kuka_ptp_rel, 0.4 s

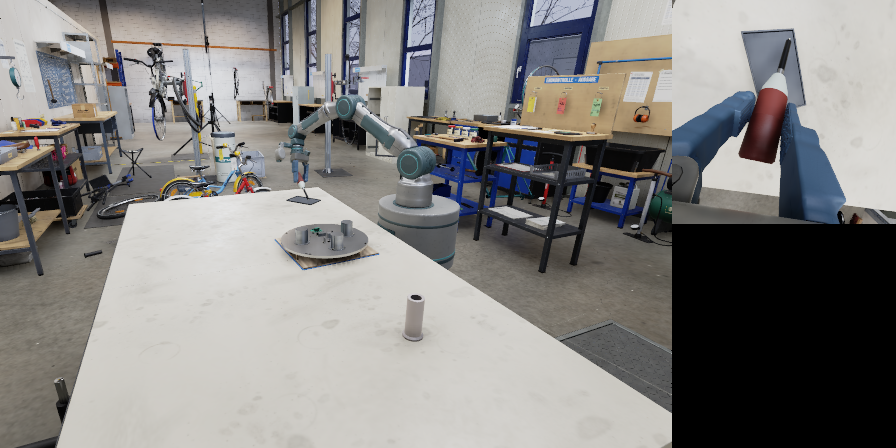R joints 64 54 64 19 80 9, 380 -534 93, 15 39 -91, 96 15 23, 36. Torso joints 87. Base. Camera 941 1300 530, -37 -87 -33, -92 39 1

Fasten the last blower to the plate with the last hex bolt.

PTP_REL {A1 -2.26, A2 -7.29, A3 12.65, A4 3.01, A5 -5.32, A6 -13.10}
GRIP(27.5)
